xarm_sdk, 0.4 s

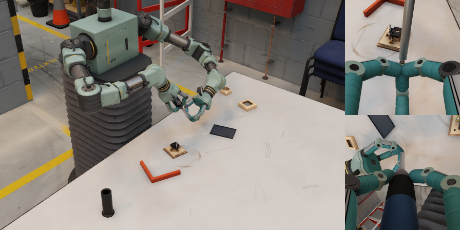R 469 -8 205, 10 56 -82, -77 -49 -42, 24, tips 0 -21 145, 17 9 144, -17 10 145. L 482 67 92, 1 -88 -47, -86 -24 44, 0, tips 0 6 134, 7 -4 133, -6 -4 133. Base. Camera 1404 -1256 1204, -51 65 -56, 78 62 2
right.set_servo_cartesian([468.5, -7.9, 205.1, -153.0, 22.3, -46.6])
right.set_gripper_position(143)
right.move_thumb(0.0, -21.1, 144.8)
right.move_index(16.7, 8.9, 144.2)
right.move_middle(-17.4, 9.6, 144.8)
left.set_servo_cartesian([481.6, 66.9, 91.9, 136.4, -49.9, -38.3])
left.set_gripper_position(0)
left.move_thumb(0.0, 6.3, 133.5)
left.move_index(7.1, -4.2, 133.3)
left.move_middle(-6.3, -4.0, 132.9)
base.move(0.0, 0.0, 0.0)

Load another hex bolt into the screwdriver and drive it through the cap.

right.set_servo_cartesian([468.4, -8.1, 205.9, -153.0, 22.3, -46.6])
right.set_gripper_position(52)
right.move_thumb(-2.0, -1.1, 134.8)
right.move_index(-3.3, -2.2, 131.3)
right.move_middle(6.5, -7.4, 127.9)
left.set_servo_cartesian([481.0, 65.1, 93.4, 136.3, -49.9, -38.3])
left.move_thumb(0.0, 1.7, 130.6)
left.move_index(0.4, -0.7, 128.4)
left.move_middle(-1.6, -0.1, 129.1)
base.move(0.0, 0.1, 0.0)
